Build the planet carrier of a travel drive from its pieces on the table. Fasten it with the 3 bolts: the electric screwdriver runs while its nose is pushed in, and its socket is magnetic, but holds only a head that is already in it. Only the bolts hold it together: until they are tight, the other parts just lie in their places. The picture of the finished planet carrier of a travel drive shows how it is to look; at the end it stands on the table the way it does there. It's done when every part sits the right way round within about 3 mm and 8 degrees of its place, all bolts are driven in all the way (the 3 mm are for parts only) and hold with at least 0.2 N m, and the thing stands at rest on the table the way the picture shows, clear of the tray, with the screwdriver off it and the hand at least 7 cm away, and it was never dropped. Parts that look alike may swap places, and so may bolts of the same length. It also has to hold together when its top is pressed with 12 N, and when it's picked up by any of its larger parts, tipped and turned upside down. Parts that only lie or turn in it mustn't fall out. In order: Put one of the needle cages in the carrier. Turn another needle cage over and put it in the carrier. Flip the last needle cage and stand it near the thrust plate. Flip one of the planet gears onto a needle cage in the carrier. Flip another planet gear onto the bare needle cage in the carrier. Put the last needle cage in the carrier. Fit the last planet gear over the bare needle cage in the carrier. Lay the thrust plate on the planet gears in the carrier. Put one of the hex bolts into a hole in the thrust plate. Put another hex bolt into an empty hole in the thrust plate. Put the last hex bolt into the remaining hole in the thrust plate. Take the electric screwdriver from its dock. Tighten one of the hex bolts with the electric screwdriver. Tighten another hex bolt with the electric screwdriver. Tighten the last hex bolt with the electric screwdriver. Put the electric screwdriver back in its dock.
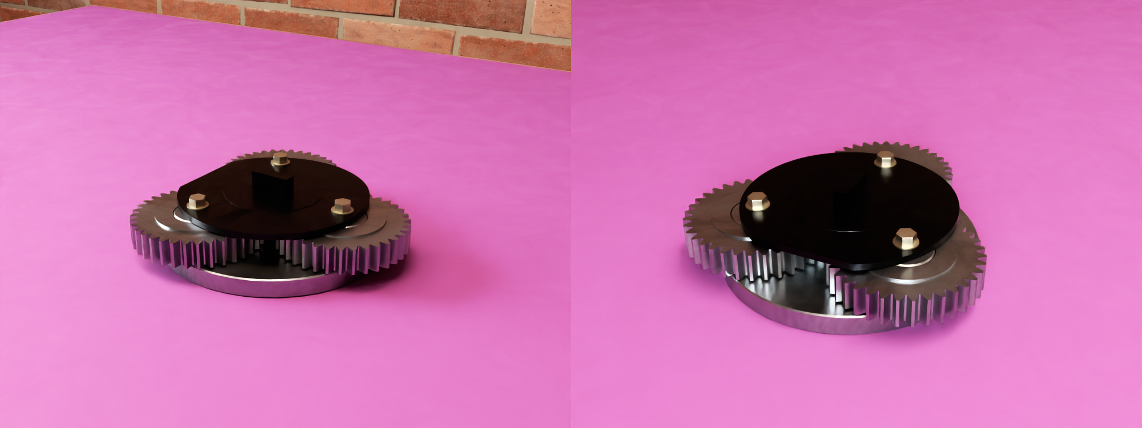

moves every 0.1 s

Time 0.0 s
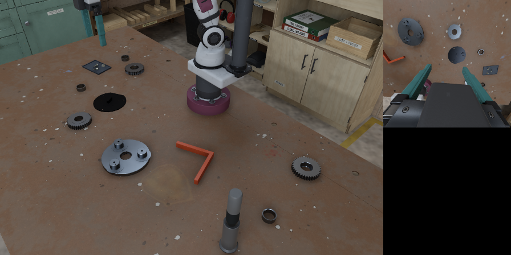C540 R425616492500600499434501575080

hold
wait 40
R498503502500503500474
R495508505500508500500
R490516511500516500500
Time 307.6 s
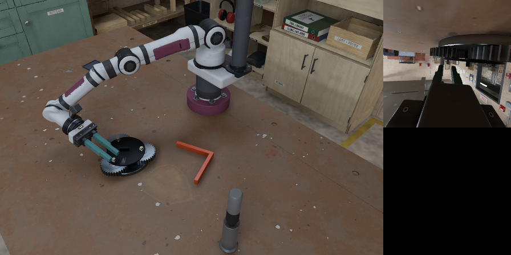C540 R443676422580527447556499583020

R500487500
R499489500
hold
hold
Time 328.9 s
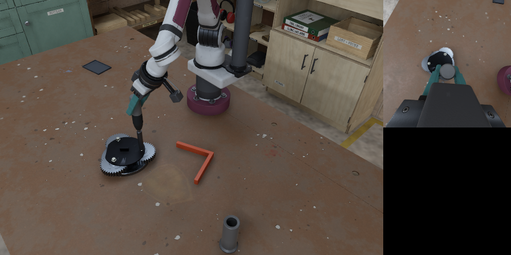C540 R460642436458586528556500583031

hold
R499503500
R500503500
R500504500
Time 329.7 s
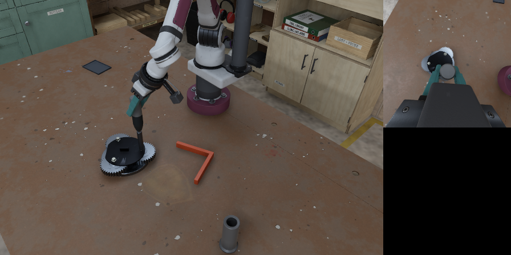C540 R460643436458586528556500583031

hold
R500504500
hold
hold
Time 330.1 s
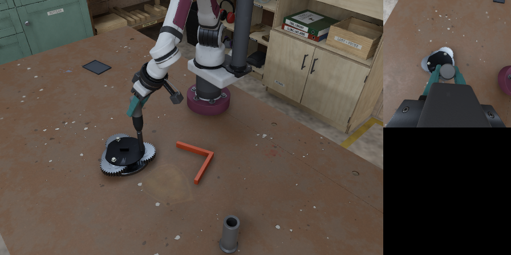C540 R460643436458586528556500583031

hold
hold
hold
R500503500
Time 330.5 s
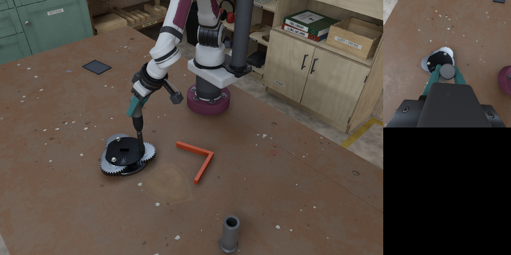C540 R460643436458586528556500583031

R500504500
hold
R500504500
hold
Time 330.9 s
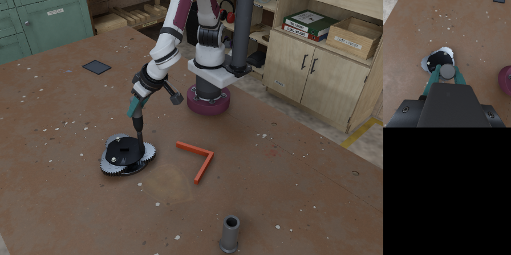C540 R460644436458586528556500583031

R500504500
hold
R500504500
hold
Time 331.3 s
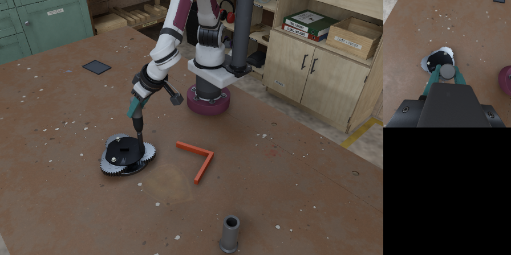C540 R460644436458586528556500583031

hold
hold
hold
hold
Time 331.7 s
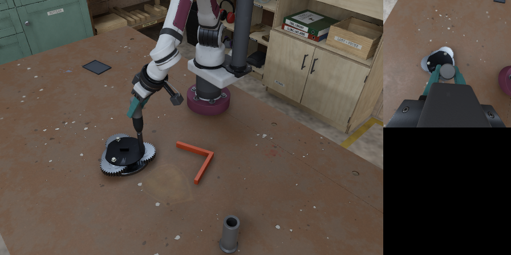C540 R460644436458586528556500583031

hold
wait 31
R500502500
R500501500
R499499500
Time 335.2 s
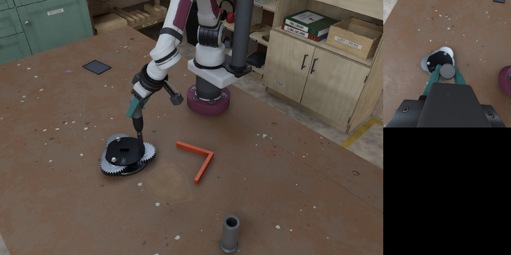C540 R460644436458586528556500583031

R499496500
R499493500
R499488500500499500500
R497484498500498500500
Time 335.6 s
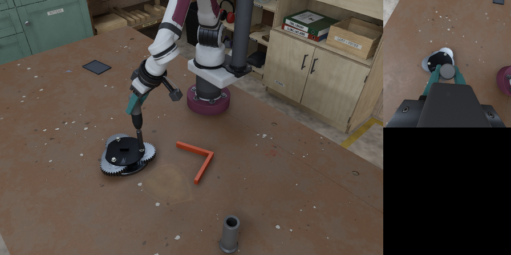C540 R459641436459587528555500583031

R492484494500494500500
R484486490500489499500
R476489486499483499500
R471492481499479500500
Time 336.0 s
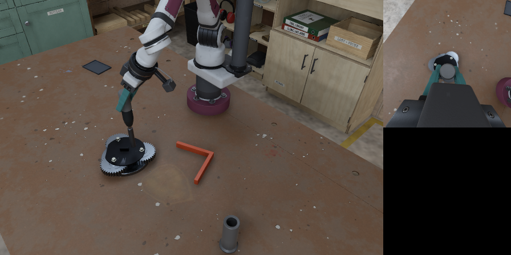C540 R452636431456588519539500592031

R468495478500476501500
R469497478500477501500
R475497481500481502500
R484497487500486502500
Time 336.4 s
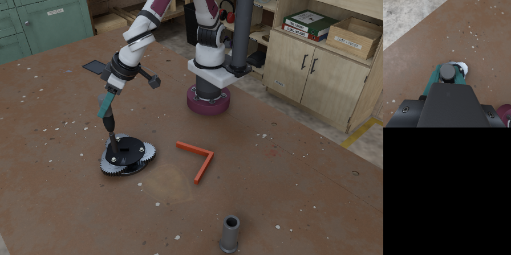C540 R441635424452587507514499599031

R492499493500492501500
R497500497
hold
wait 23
R501501500
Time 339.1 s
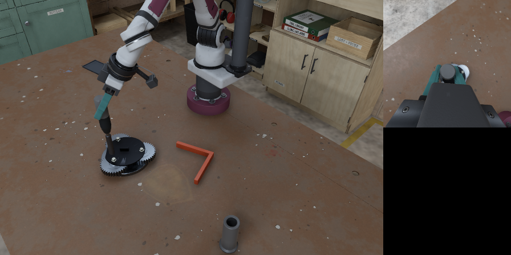C540 R439635422450587504507499600031

R501503500
R501506500
R500508500
R500508500
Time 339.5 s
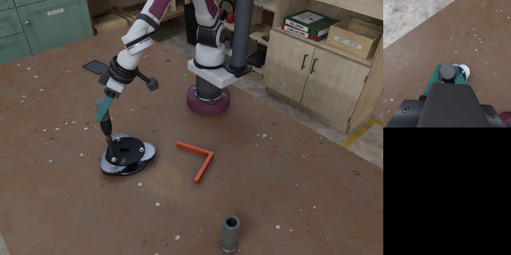C540 R439636422450587504507499600031

R500508500
R500507500
R499506500
R499504501
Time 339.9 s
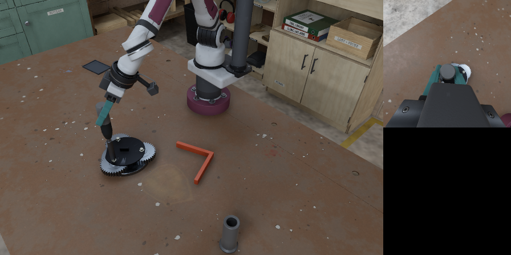C540 R439640422450587504507499600031

R500503500
R501503500
R500505500
hold
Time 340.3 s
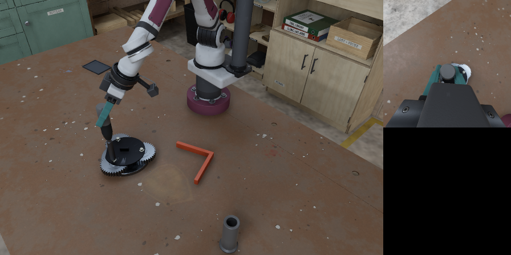C540 R439641422450587504507499600031

R500504501
R501503500
R501503500
hold
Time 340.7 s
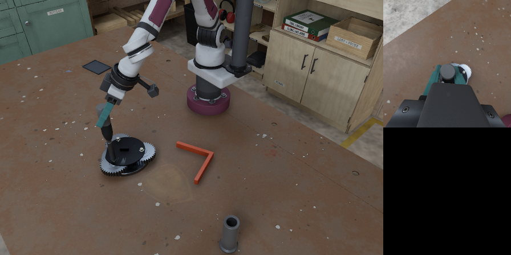C540 R439642422450587504507499600031

hold
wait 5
R500501500
R500502500
R500503500
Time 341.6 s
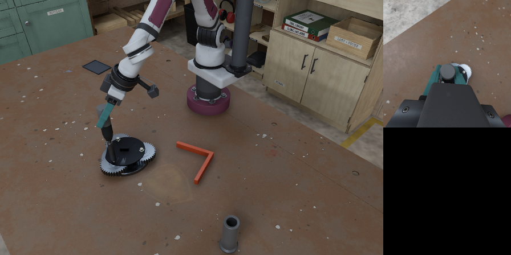C540 R439642422450587504507499600031

R500503500
R500503500
hold
hold
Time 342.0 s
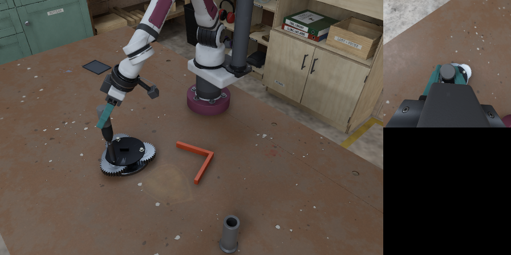C540 R439642422450587504507499600031

R501503500
hold
R500503500
R500503500
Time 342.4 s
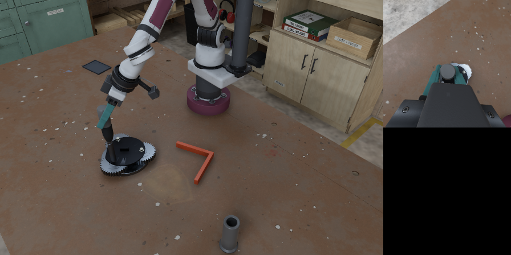C540 R439643422450586504507499600031

R500503500
R500503499
hold
R500504499
